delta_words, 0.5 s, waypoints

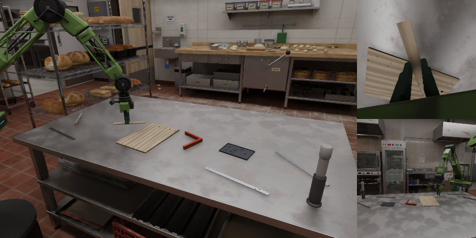R -311 538 1270, 0 100 0, -6 0 100, 20. Base. Camera 601, -1 38 93, 100 3 0

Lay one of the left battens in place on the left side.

R right 30 down 4 near 80 cw 34 close 10 B500500500
